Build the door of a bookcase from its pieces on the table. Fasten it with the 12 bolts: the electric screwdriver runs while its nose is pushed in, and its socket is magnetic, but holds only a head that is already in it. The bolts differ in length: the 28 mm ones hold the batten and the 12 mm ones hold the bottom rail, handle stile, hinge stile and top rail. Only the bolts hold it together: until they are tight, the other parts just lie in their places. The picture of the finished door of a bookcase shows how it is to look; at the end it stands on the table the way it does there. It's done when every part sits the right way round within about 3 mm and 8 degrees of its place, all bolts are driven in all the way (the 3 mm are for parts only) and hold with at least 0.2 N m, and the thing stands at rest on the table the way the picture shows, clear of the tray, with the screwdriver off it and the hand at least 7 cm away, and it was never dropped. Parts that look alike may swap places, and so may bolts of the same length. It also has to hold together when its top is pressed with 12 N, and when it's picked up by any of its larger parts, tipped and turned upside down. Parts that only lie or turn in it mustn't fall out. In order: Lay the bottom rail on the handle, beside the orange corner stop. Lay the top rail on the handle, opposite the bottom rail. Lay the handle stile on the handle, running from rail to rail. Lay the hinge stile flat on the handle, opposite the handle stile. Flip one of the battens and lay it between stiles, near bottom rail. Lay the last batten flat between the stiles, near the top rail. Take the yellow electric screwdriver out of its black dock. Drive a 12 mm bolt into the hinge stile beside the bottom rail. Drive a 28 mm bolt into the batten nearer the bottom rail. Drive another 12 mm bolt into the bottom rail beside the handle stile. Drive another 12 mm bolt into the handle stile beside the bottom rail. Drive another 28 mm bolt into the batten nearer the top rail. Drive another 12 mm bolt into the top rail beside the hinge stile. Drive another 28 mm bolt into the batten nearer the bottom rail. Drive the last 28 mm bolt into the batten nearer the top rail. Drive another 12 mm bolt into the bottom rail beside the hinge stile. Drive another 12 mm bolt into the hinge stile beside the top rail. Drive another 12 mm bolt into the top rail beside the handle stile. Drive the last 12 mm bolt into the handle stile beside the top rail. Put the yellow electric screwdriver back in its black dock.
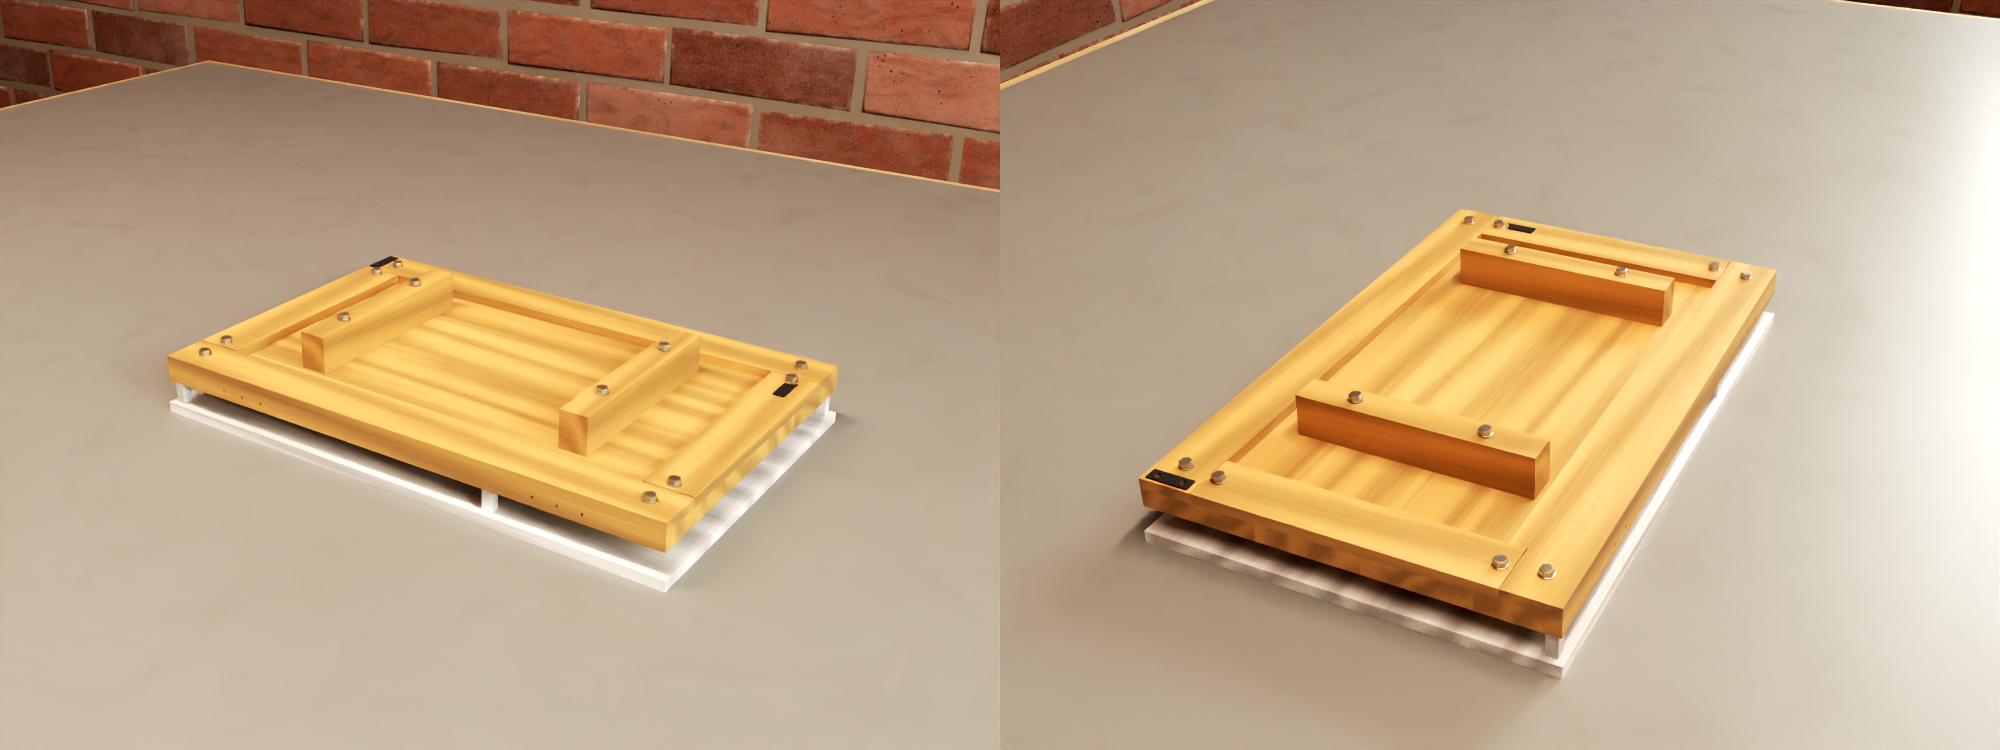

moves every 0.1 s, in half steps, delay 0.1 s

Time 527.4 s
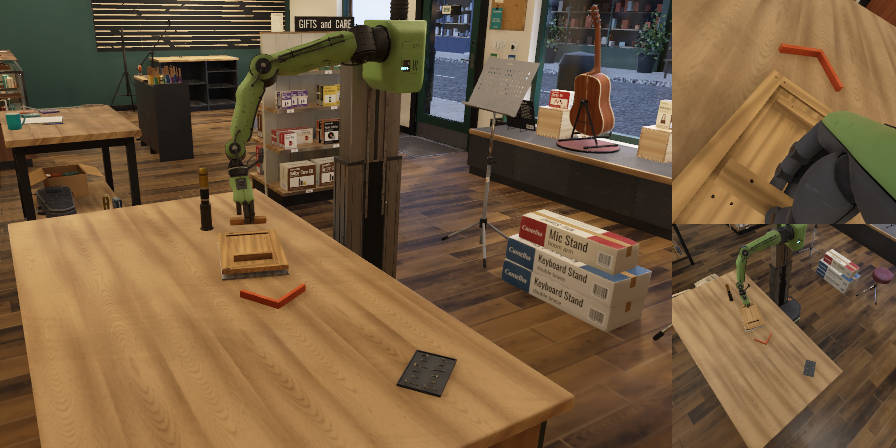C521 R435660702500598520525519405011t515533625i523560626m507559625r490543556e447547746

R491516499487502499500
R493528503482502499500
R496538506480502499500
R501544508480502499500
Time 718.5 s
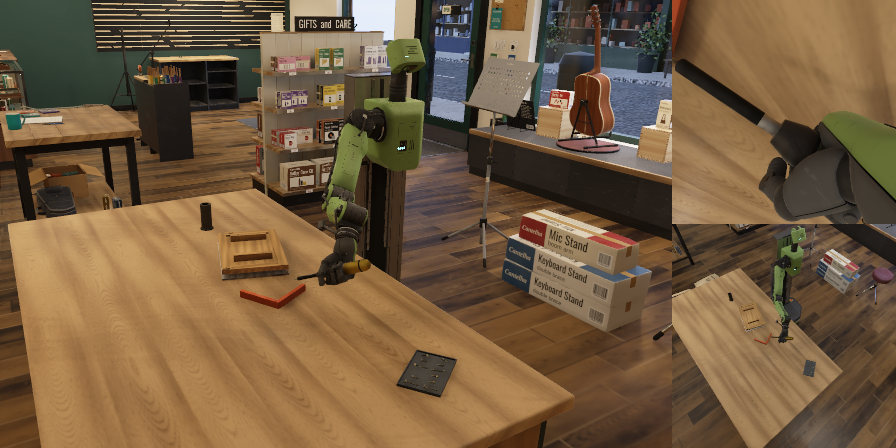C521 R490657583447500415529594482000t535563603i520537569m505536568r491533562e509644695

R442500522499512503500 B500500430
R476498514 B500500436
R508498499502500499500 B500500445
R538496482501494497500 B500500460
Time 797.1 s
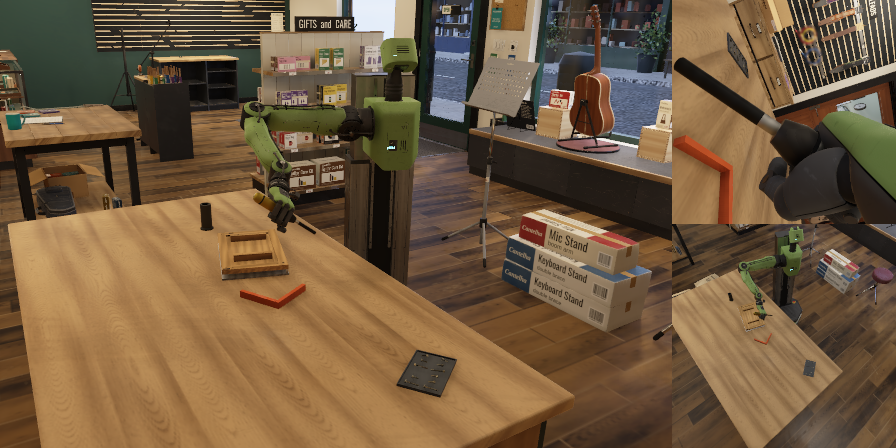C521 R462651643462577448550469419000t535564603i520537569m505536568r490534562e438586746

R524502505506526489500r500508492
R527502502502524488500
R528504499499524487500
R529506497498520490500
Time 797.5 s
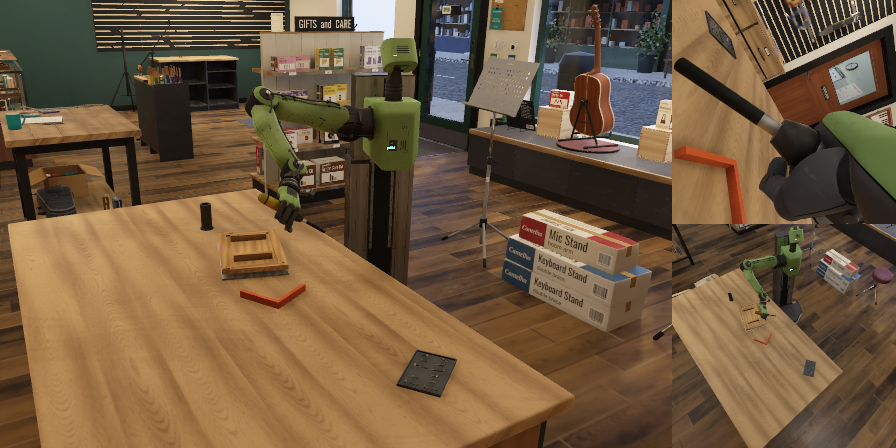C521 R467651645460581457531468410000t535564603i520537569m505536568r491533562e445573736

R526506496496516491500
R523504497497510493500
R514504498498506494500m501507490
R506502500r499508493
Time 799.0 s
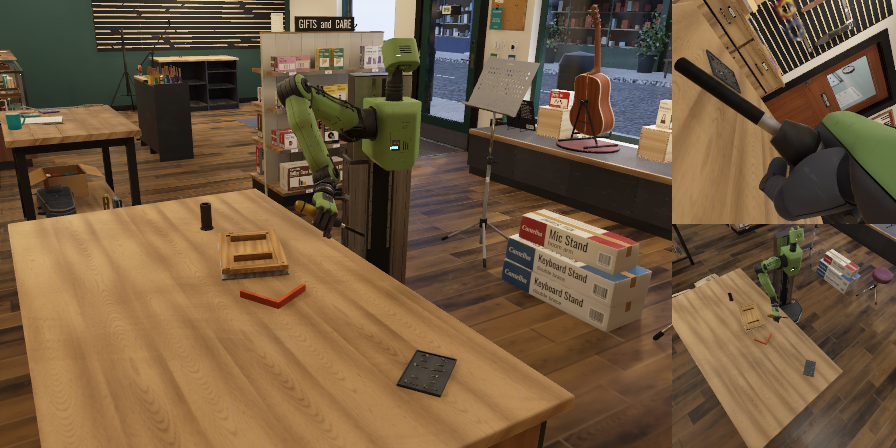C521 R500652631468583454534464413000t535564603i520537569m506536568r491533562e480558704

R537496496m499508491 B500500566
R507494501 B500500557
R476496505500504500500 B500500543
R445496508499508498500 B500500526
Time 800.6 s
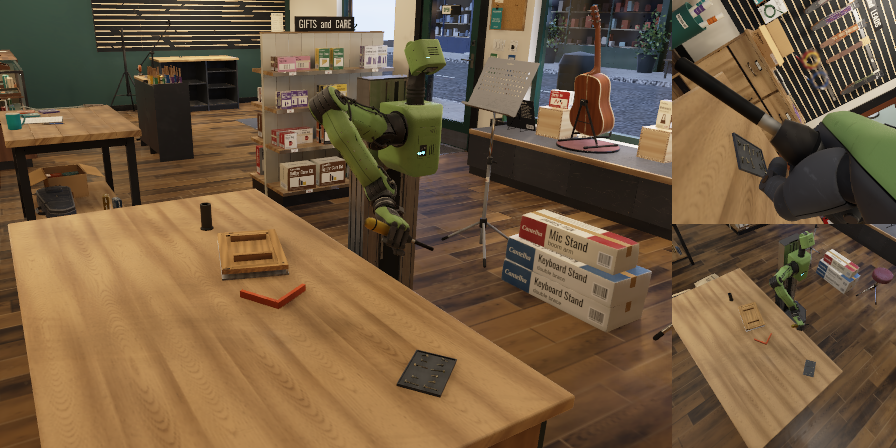C521 R544652599478582448548463421000t535564603i520537569m506536568r491533562e502564668

R501502502500500500500 B564500500
R502502499i501509488 B567500500
R502502499 B570500500
Rm500507490 B573500500
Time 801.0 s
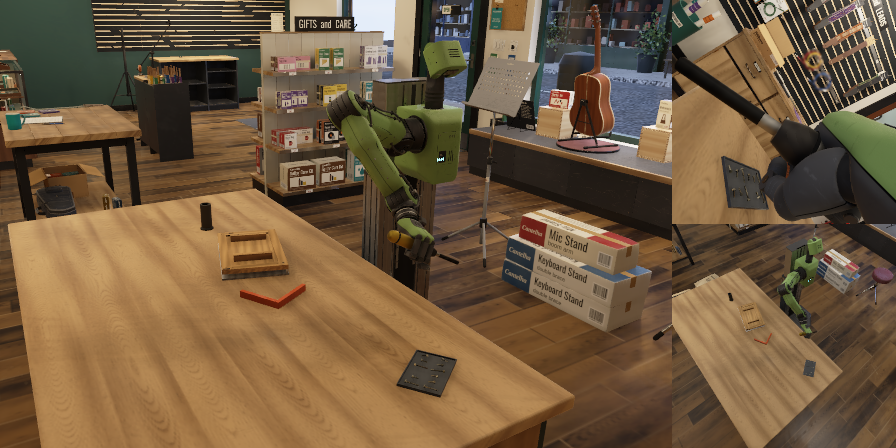C521 R557652576477582448548463421000t535564603i520537569m506536568r491533562e515564645

B575500500
B577500500
Rm499508491 B577500500
B577500500
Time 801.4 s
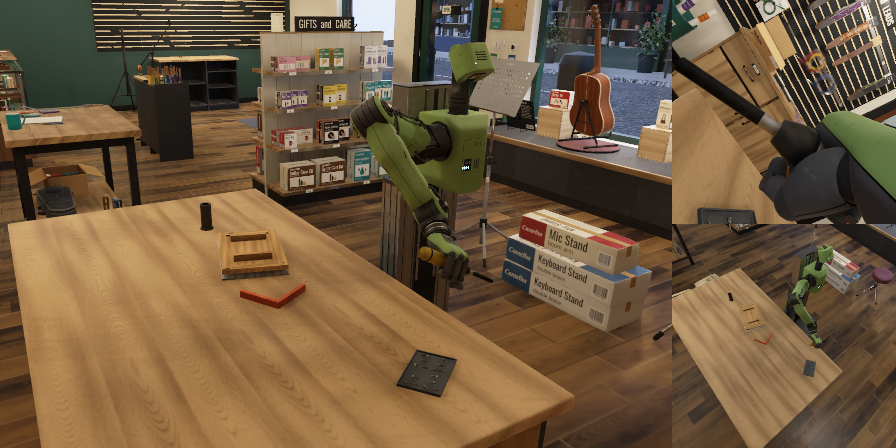C521 R572652549477582448548463421000t535564603i520537569m506536568r491533562e530564618

B577500500
B576500500
B574500500
B572500500
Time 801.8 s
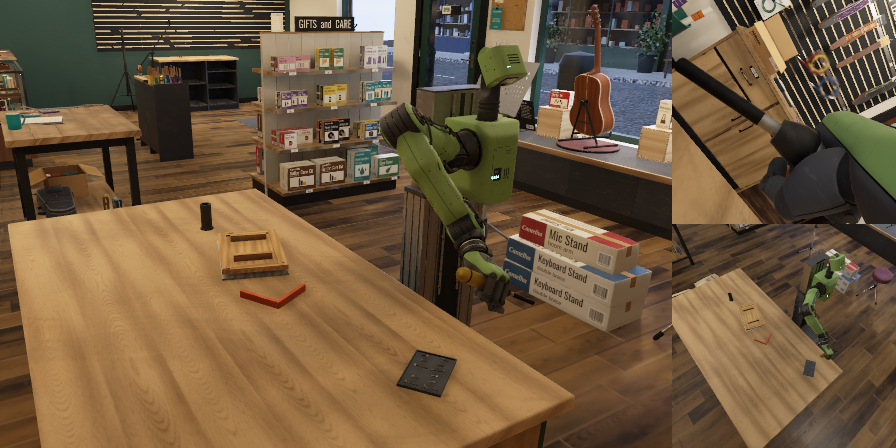C521 R588652521477582448548463421000t535564603i520537569m505536568r491533562e546564590

Rm500507490 B570500500
B567500500
B564500500
B560500500
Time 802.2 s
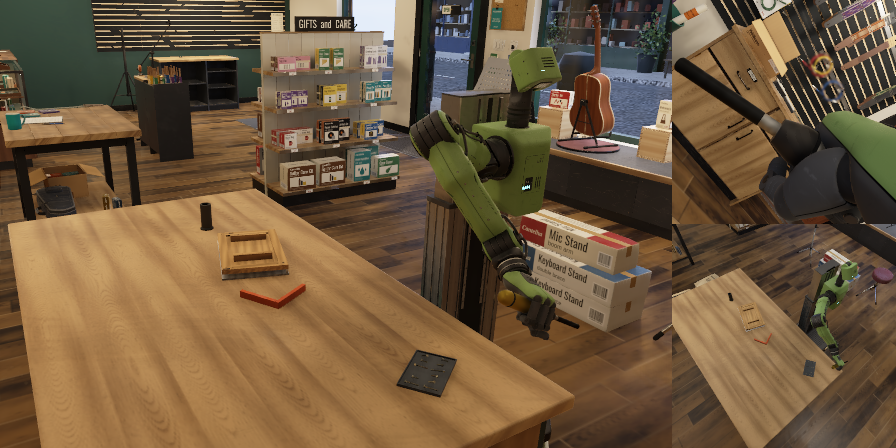C521 R602652496477582448548463421000t535564603i520537569m505536568r491533562e561564565

B555500500
B550500500
B545500500
Rm501507490 B540500500
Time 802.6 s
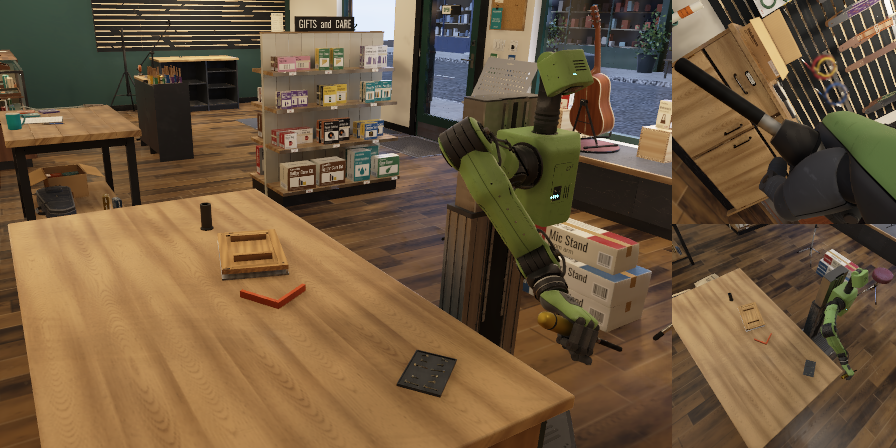C521 R614653475477582448548463421000t535564603i520537569m505536568r491533562e572564544

B534500500
Rr500508492 B528500500
B522500500
B516500500
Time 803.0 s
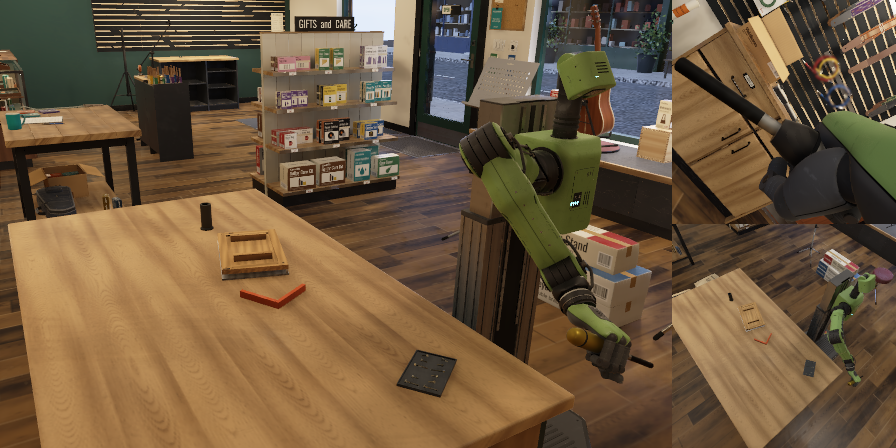C521 R621653462477582448548463421000t535564603i520537569m506536568r491533562e580564532

B510500500
Rm500508491r499508493 B504500498
R491498504 B500500492
R474500506499502498500i501509488 B499500480
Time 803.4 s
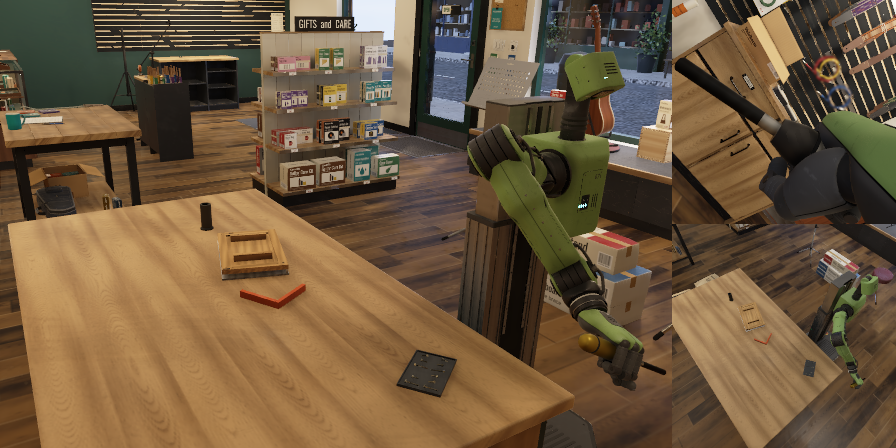C521 R623653458477582448548463420000t535564603i520537568m506536568r491533562e582564527

R454502510497506499500 B500500466
R441506514496510500500 B500500454
R440510516496512500500e411582558 B500500444
R449512517496512500500m499508491 B500500435
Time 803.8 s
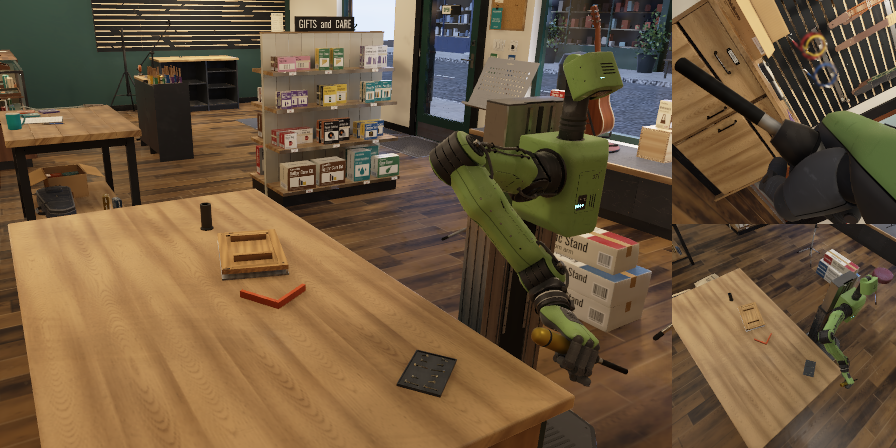C521 R600653464471582450538462416000t535564603i520537569m506536568r491533562e561572541

R484510509498510501500 B500500428
R514504498502506499500 B500500424
R532502493 B500500421
R523502497501500497500 B500500420
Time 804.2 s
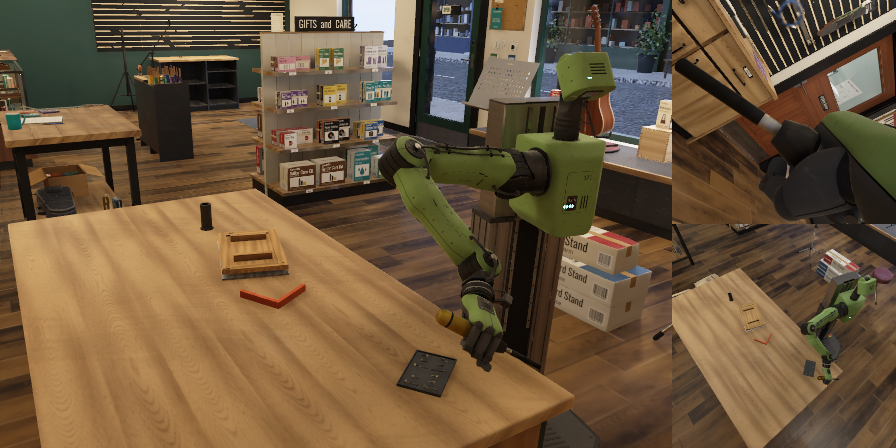C521 R563655480459581458514461409000t535564603i520537569m505536568r491533562e542576564

B500500421
Rm500507490 B500500425
R497500503 B500500431
R491500504501500502500 B500500439
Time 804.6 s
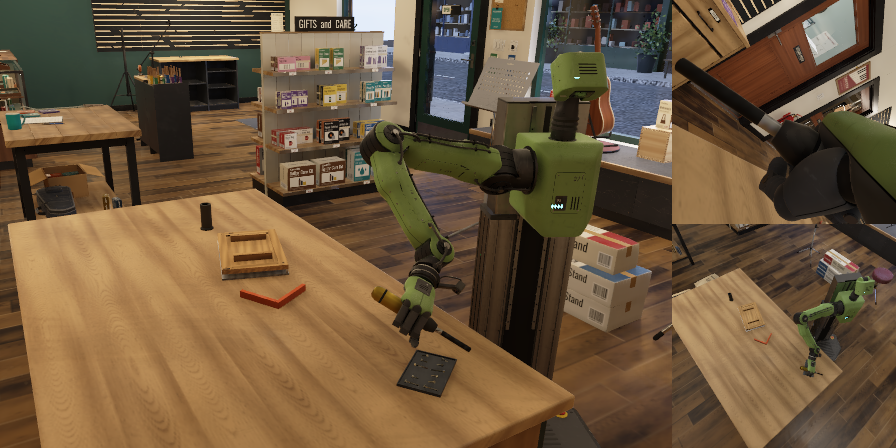C521 R533655503451582469493461408000t535564603i520537569m505536568r491533562e532573586

R479498511502500504500 B500500449
R485494511501494502500 B500500461
R511490489502490499500 B500500473
R535486464503488497500 B500500486
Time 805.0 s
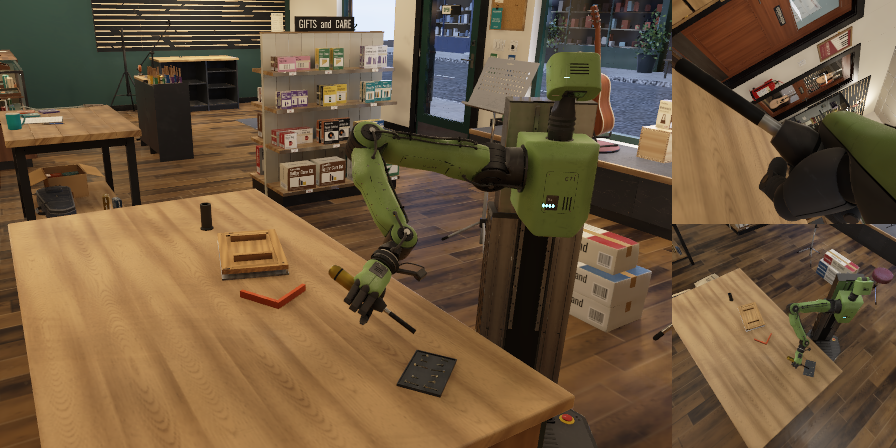C521 R512655524446581476481461410000t535564603i520537568m505536568r491533562e523580614

R547488446506490498500m501508491
R544494449504492498500
R529498466504494498500
R515500485
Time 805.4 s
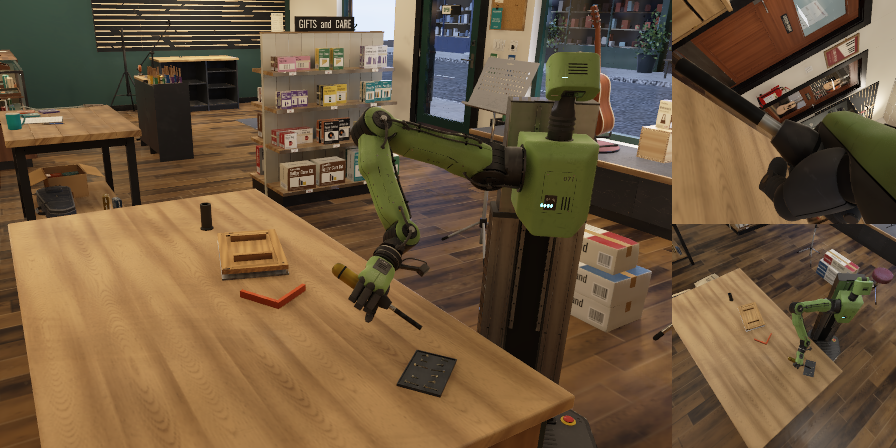C521 R517652519448582475485463408000t535564603i520537568m506536568r491533562e529567601

hold
hold
R502498499
Rm500508491
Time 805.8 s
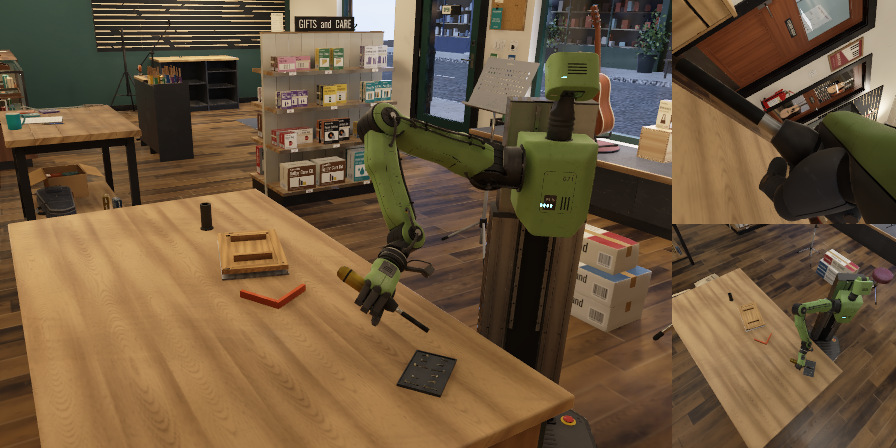C521 R519652517449582475486463408000t535564603i520537568m506536568r491533562e531564596

hold
hold
R503498501500500500500
hold
R500504500m499507490e500506500
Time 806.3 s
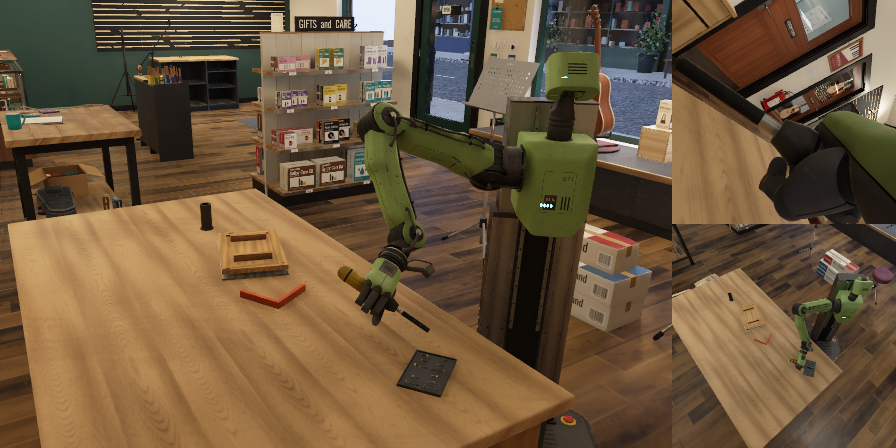C521 R519652517449582474486463408000t535564603i520537568m506536568r491533562e532564596

R500518500e500518500
R500534500r499508494e500534500
R501548502e498550501
R500558500e499560503
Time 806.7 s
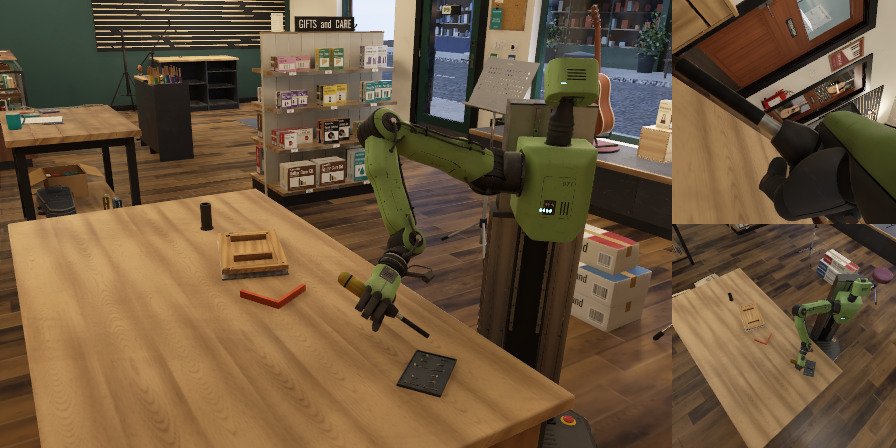C521 R519657516449582474486463408000t535564603i520537568m505536568r491533562e532568596

R500564500e499568503
R502566499m500508491e498574505
R502568499r499508493e497582510
R502566499e497584514
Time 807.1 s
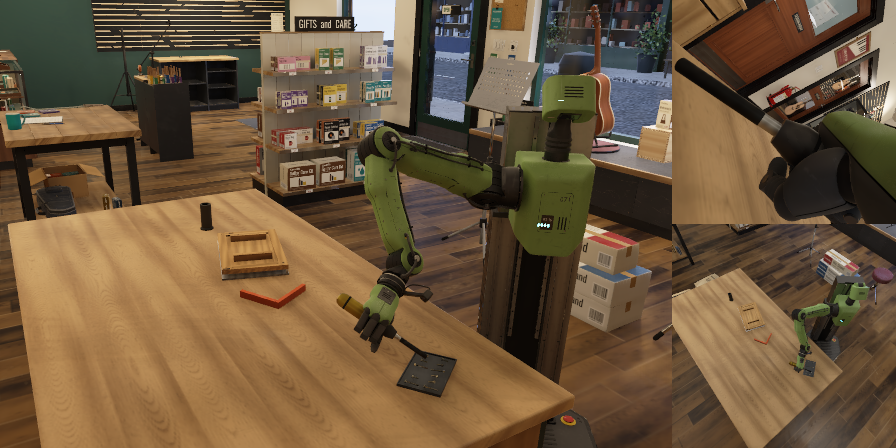C521 R519670517450583476485465408000t535564603i520537569m505536568r490533562e532578594

R503558497e495582519
R503546497e495574524
R503532497m501507490e495562524
Re494544522
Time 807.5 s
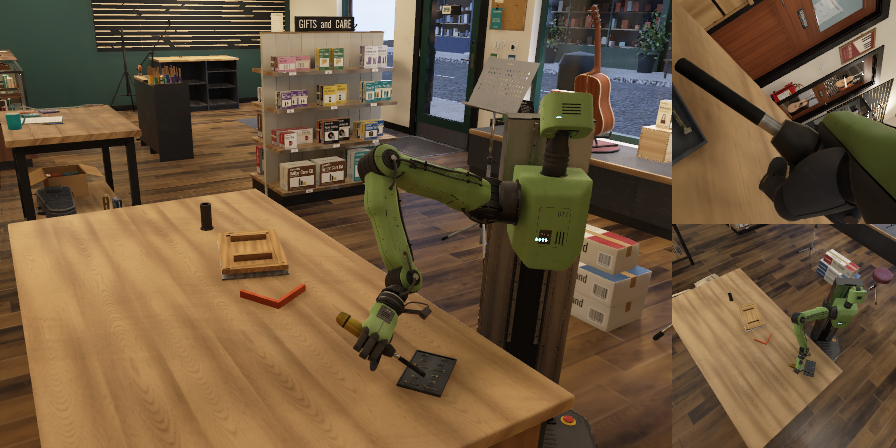C521 R519681517450583477485465407000t535564603i520537569m505536568r490533562e532588593

R501506497
hold
hold
Rr500508493
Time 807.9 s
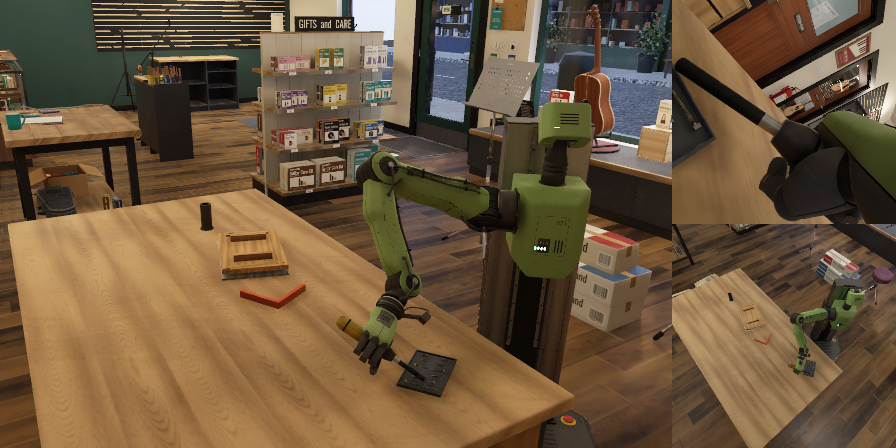C521 R519682517449582474486463408000t535564603i520537568m506536568r490533562e532594596

hold
hold
hold
Rm500508491
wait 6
Rm499507490
hold
Rr499508493
hold
hold
hold
Rm500508491
hold
hold
hold
hold
Rm501507490
hold
hold
hold
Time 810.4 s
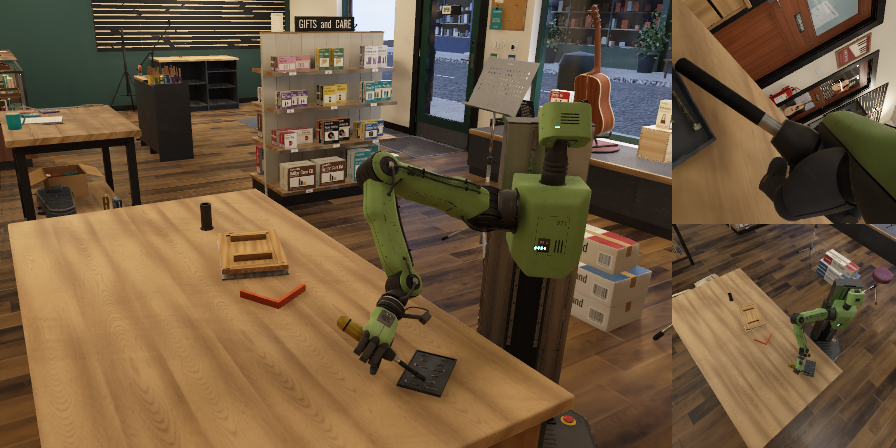C521 R519682517449582474486463408000t535564603i520537568m506536568r491533562e532594596

hold
hold
hold
hold
Rm500508491
hold
hold
Rr499508492
hold
hold
hold
hold
hold
hold
Rm499507490r500508493
hold
hold
hold
hold
Rm500508491
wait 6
Rm501508491
Rr499508493
Ri502509489
hold
hold
hold
hold
Rm500507490
hold
hold
Rm499508491
hold
Ri501509488r499509494
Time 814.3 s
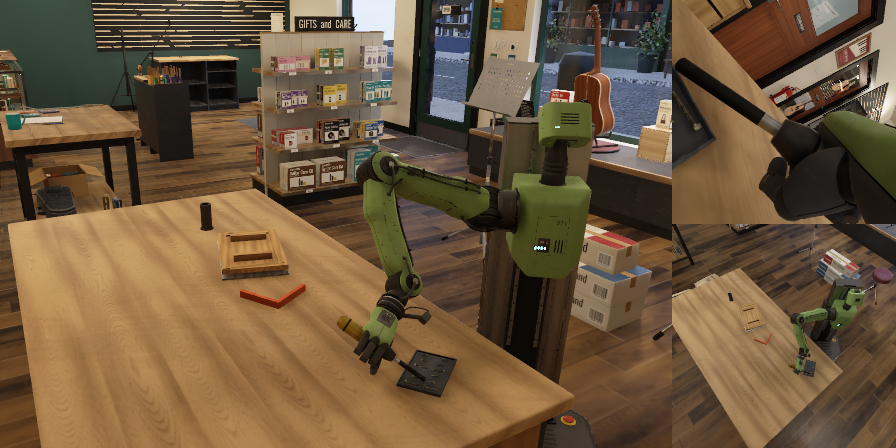C521 R519682517449582474486463408000t535564603i520537569m505536568r491533562e532594596

hold
hold
Rr499508493
Rm500507490
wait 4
Rm501507490
hold
Rr500508492
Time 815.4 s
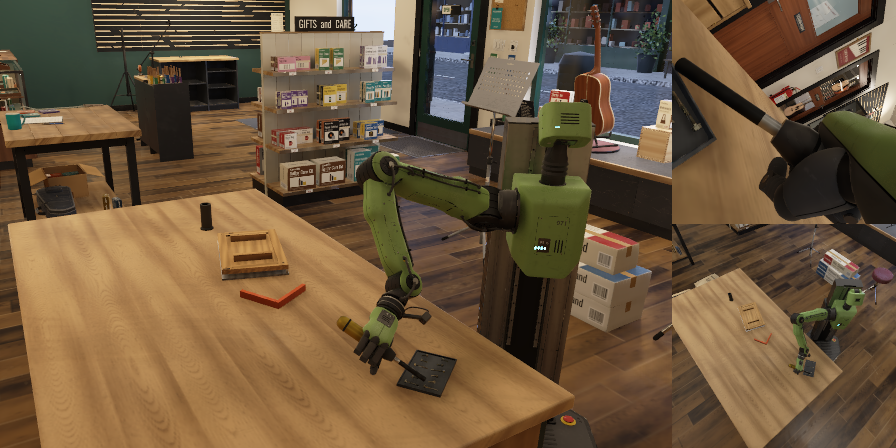C521 R519682517449582474486463408000t535564603i520537569m506536568r490533562e532594596

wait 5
Rm500508490
hold
Rr499508493
hold
Rm499508491
hold
Ri501510488
hold
hold
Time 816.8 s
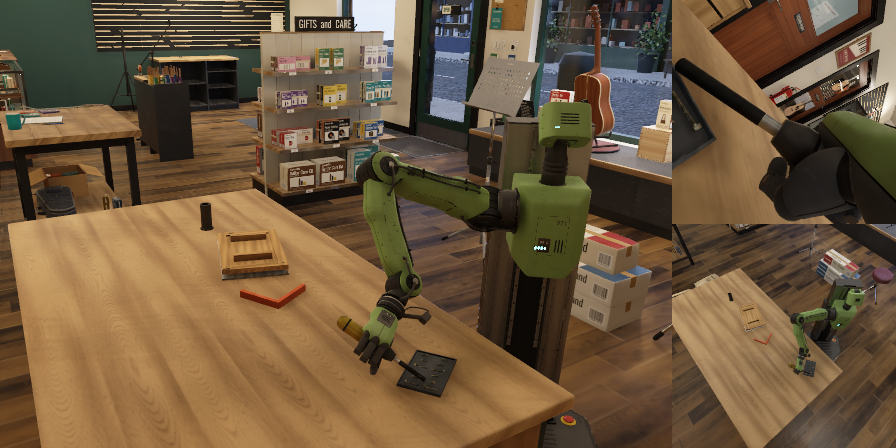C521 R519682517449582474486463408000t535564603i520537569m505536568r491533562e532594596

hold
hold
Rm500507490
hold
hold
hold
Rm501508491
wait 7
Rm500507490r499509494
hold
hold
Rr499508493
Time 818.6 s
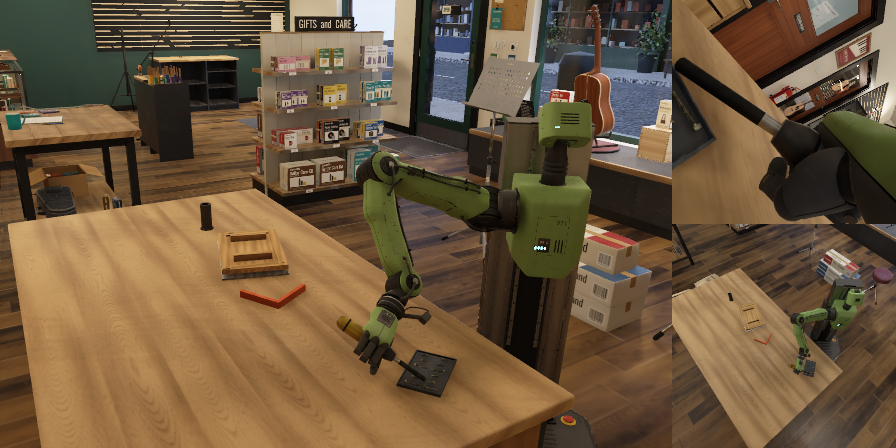C521 R519682517449582474486463408000t535564603i520537569m506536568r490533562e532594596

hold
Ri501509488
hold
Rm499507490
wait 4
Rm500508490
Rr500508492
hold
Ri502509488
Rm501508491
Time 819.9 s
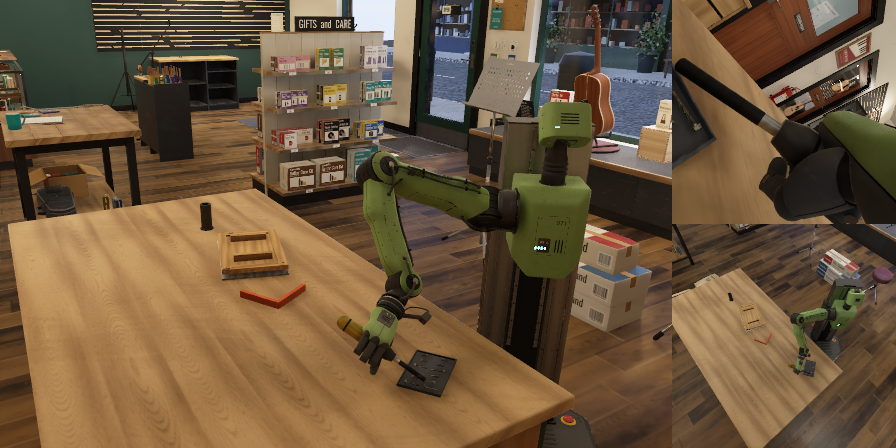C521 R519682517449582474486463408000t535564603i520537569m505536568r491533562e532594596

hold
hold
hold
hold
hold
Rr499508493
hold
Rm500507490
Ri501509488
hold
hold
Rm499508491
hold
hold
hold
hold
hold
hold
Rm500507490
hold
hold
hold
Rm501508491
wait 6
Rm500507490
hold
hold
Rr499509494
hold
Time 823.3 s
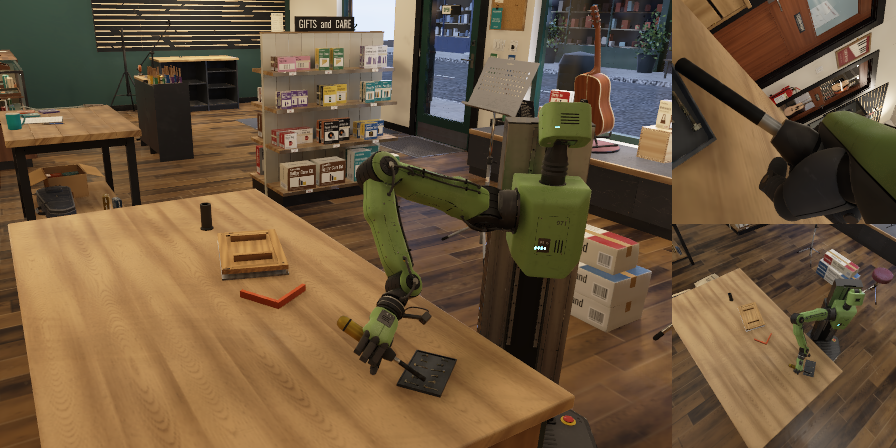C521 R519682517449582474486463408000t535564603i520537568m506536568r491533562e532594596

Rm499508491
hold
hold
Rr500508493
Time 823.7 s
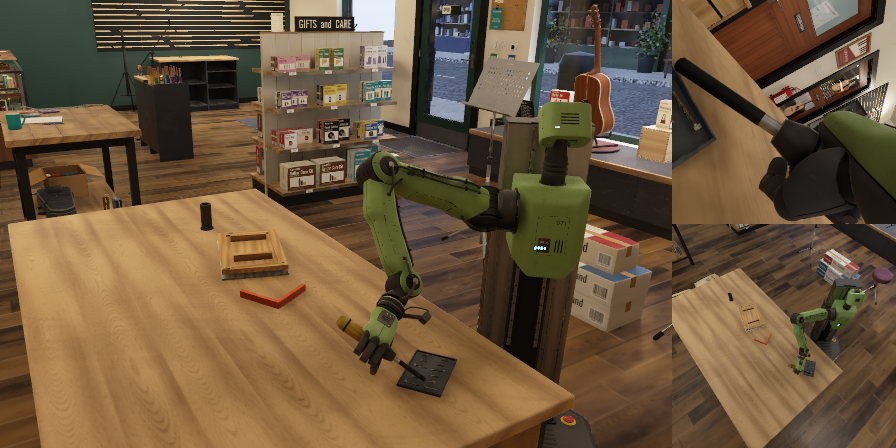C521 R519682517449582474486463408000t535564603i520537569m505536568r491534562e532594596

Rm500507490
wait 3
Rr499508492
hold
hold
Rm501507490
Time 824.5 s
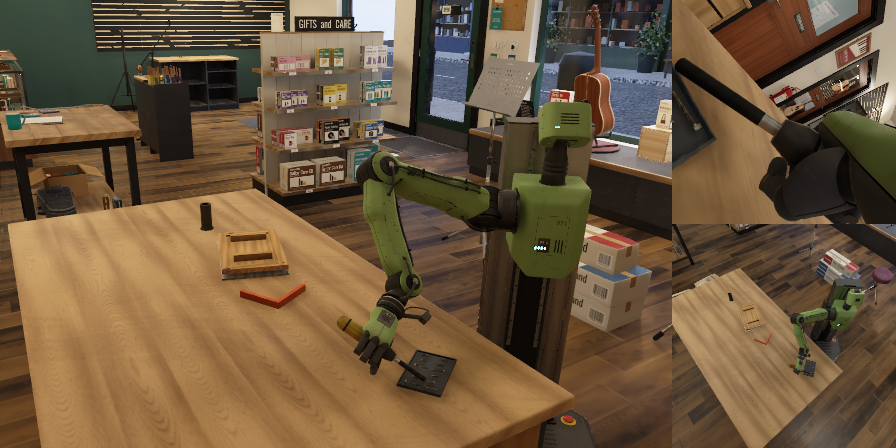C521 R519682517449582474486463408000t535564603i520537568m505536568r491533562e532594596

Ri501510489
hold
hold
hold
hold
hold
hold
Rm500508491r499508493
Ri501509488
hold
hold
hold
hold
hold
hold
Rm499507490
hold
hold
hold
hold
hold
Rm500508490
hold
hold
Rm501508491r500508493
hold
hold
Ri502509488
hold
hold
hold
hold
hold
Ri501509488m499507490
hold
hold
hold
hold
Rr499508493
hold
hold
Rm500508490
hold
hold
hold
Rm501508490
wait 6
Rm500508491
hold
hold
hold
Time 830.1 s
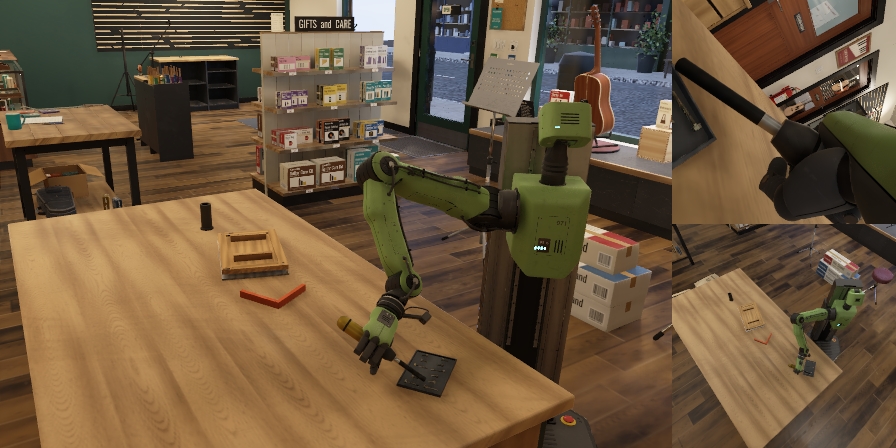C521 R519682517449582474486463408000t535564603i520537569m505536568r491533562e532594596

hold
Rm499507490
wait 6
Rm500508490
hold
Ri501509488
hold
Rm501508491
hold
R501502502
R495512504502502499500
R493520505502504499500
R496516502
R503506501
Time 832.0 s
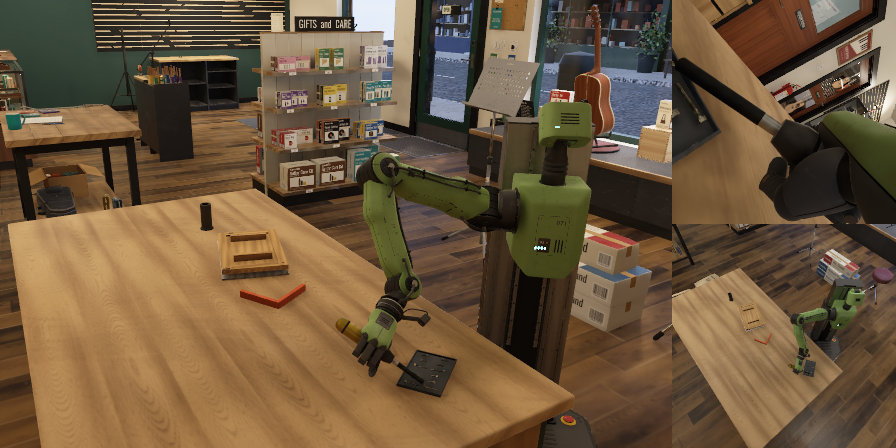C521 R518684517449583476485464408000t535564603i520537569m506536568r491533562e532594594

R506502500m500507490
R506500500
Rr499509494
R504502498
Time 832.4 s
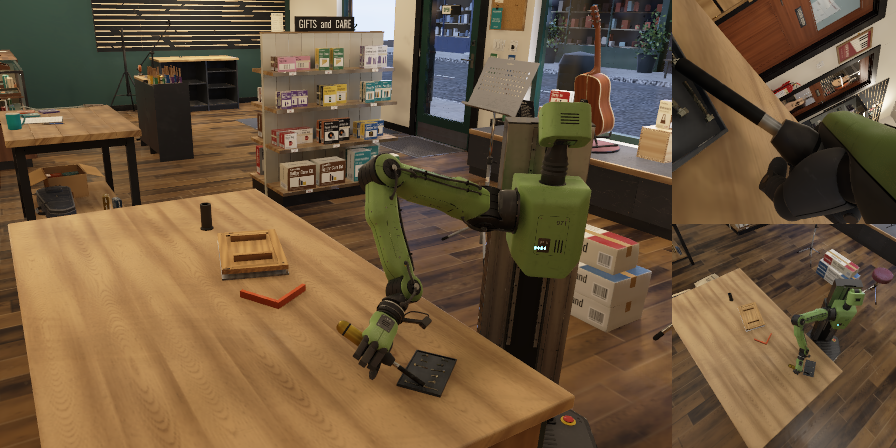C521 R519685517449583476484464408000t535564603i520537569m506536568r491533562e533594592

hold
Rr499508493
R503502501
R503502501
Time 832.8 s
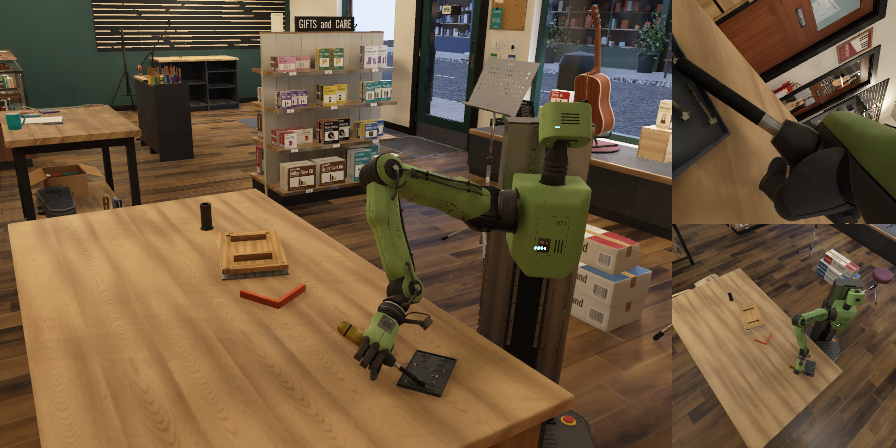C521 R520685516449583476484464408000t535564603i520537569m506536568r491534563e533594591

R504502500m499507490
R504502498
R504500498
R504500498
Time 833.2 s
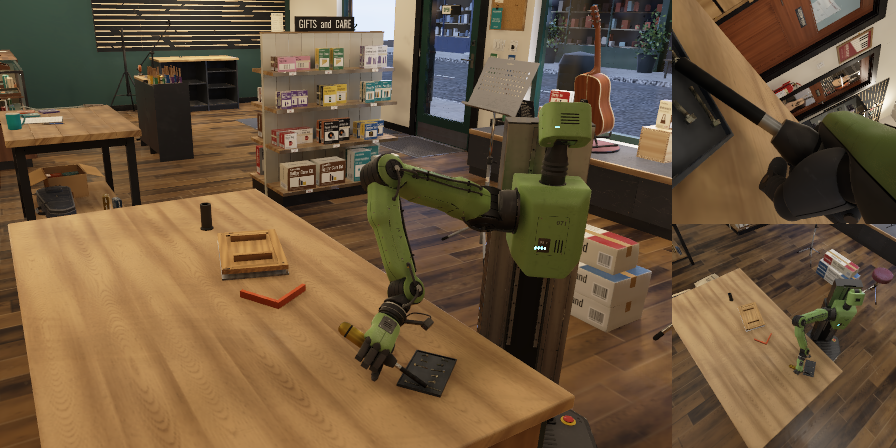C521 R520685516449583476484464408000t535564603i520537569m505536568r490534562e534594590

hold
R503500501
R503500501m500508490
Rr500508492
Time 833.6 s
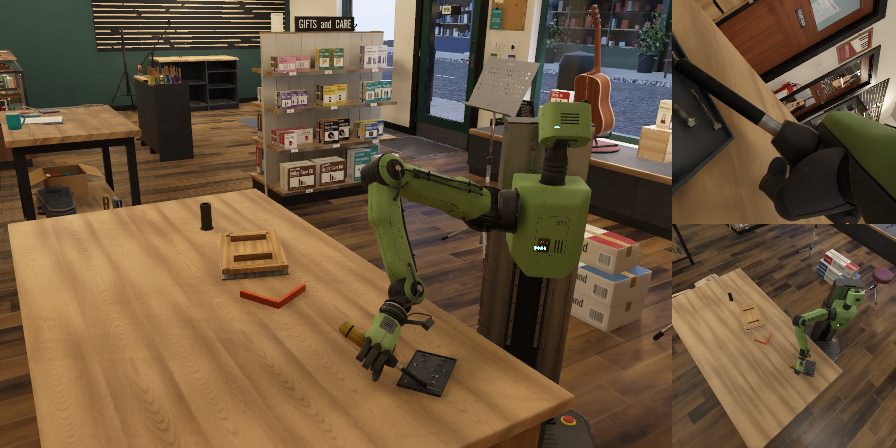C521 R521685516449583476484464408000t535564603i520537569m505536568r490533562e534593590

R504500500
Rm501508490
R504498500
R504494498
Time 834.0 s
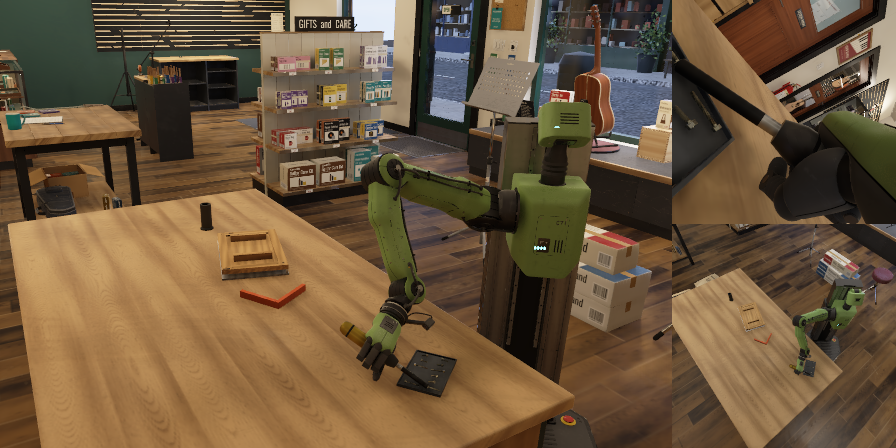C521 R521685516449583476485464408000t535564603i520537569m505536568r491533562e534593590

R504494500498500501500
R504494500
R504494500
R504494498r499508493
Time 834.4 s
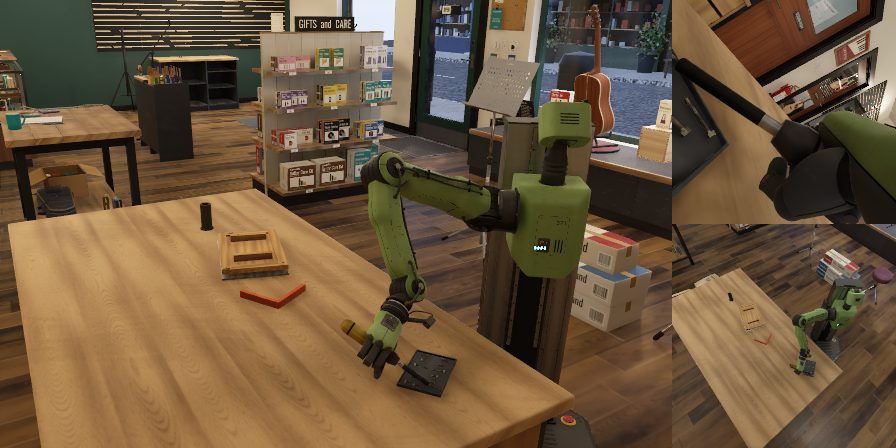C521 R521683516449582475485463408000t535564603i520537569m506536568r491533562e534593590

R501496502501500502500
R497494503
R494490502499500503500
R496484500
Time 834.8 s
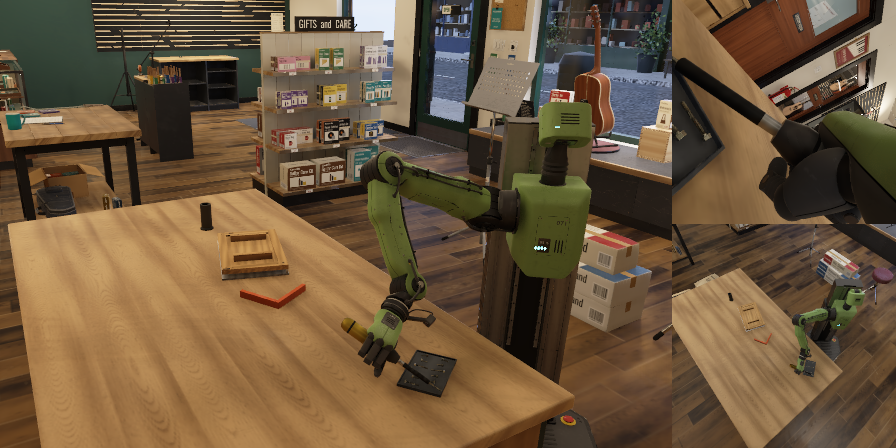C521 R521682516448582474486462409000t535564603i520537569m506536568r491533562e534592592

R496476502496498502500
R496474502
R498482501
R500494500m500508491
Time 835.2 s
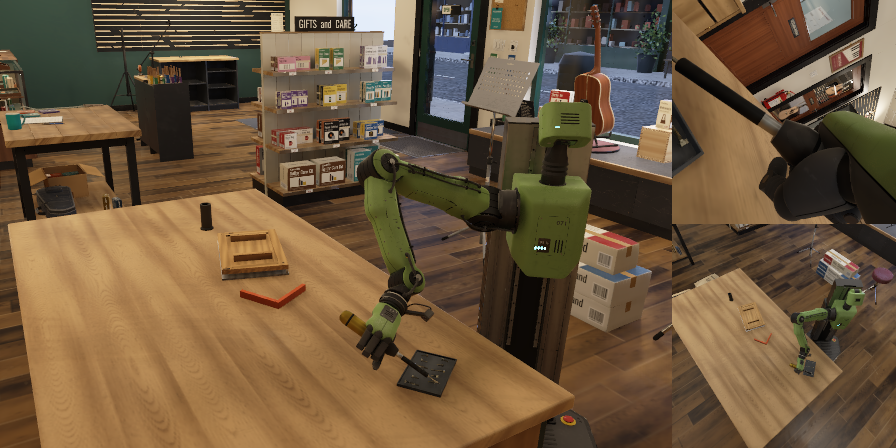C521 R520678516448580472487460409000t535564603i520537569m506536568r491533562e532592596

R502498499500500500500
hold
hold
hold
hold
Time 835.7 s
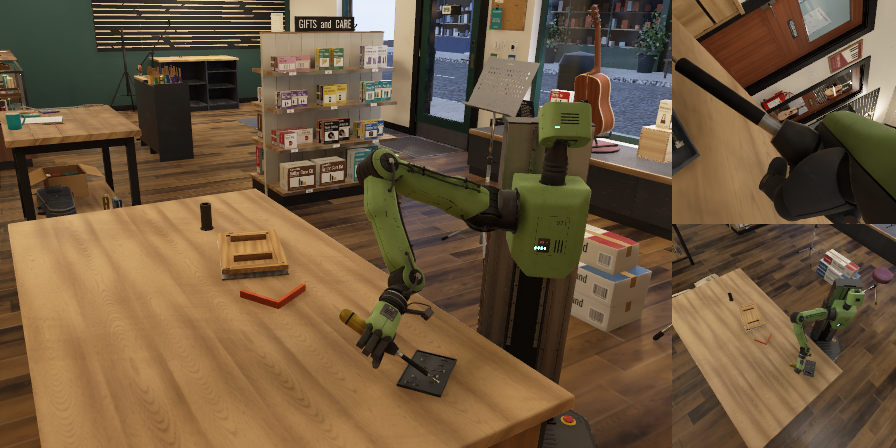C521 R520677516448580472487460409000t535564603i520537569m506536568r491533562e532592597

hold
hold
Ri502509488m499507490
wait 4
Rr499509494
Ri501509488m500508491
hold
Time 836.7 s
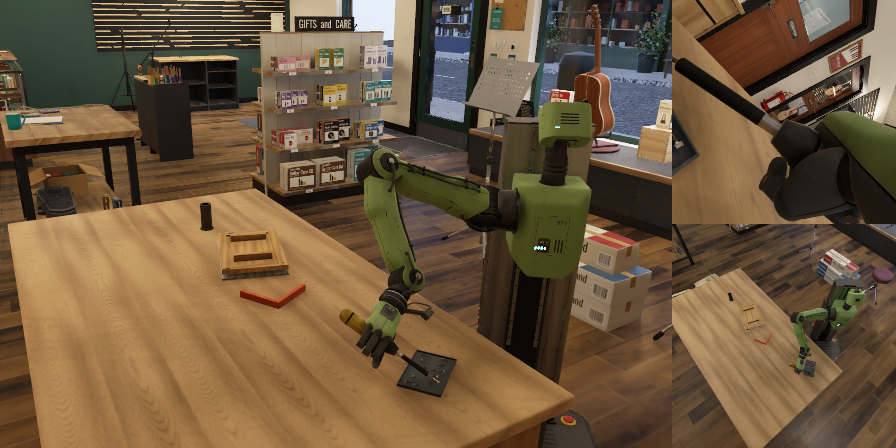C521 R520677515448580472487460409000t535564603i520537569m505536568r491533562e532592597

hold
hold
Rm501507490r500508493
hold
Rr500508492
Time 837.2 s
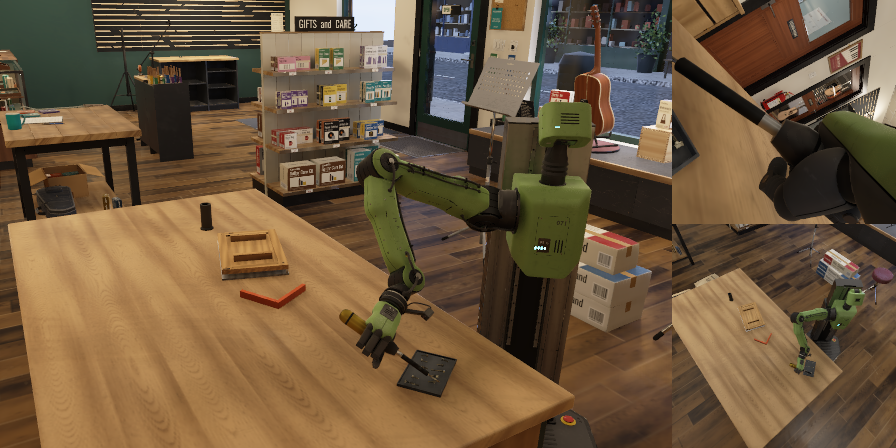C521 R520677515448580472487460409000t535564603i520537569m505536569r491534563e532592597

hold
hold
Rr499508493
hold
Rm500507490
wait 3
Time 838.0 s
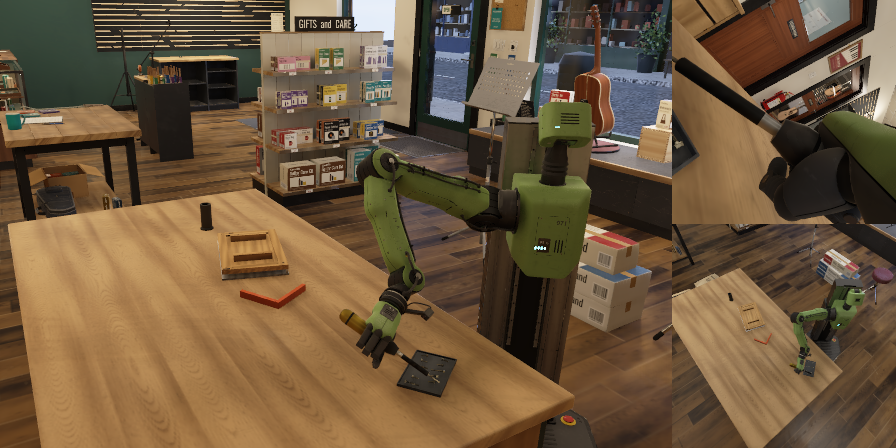C521 R520677515448580472487460409000t535564603i520537569m506536568r491533562e532592597

hold
hold
hold
hold
Rm499508490
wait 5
Rr499508493
Rm500508490
hold
hold
hold
Rm501508490
hold
hold
hold
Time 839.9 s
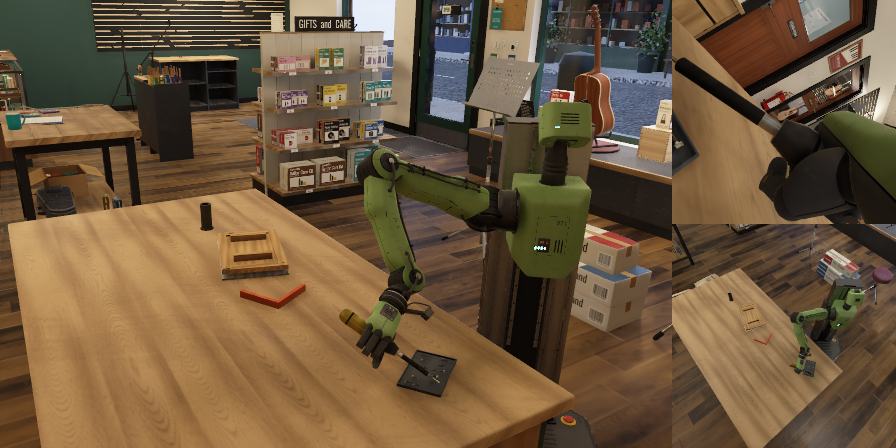C521 R520677515448580472487460409000t535564603i520537569m506536568r491533562e532592597

hold
hold
hold
hold
Rm500508491
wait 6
Rm499507490
hold
hold
hold
hold
hold
R501498502
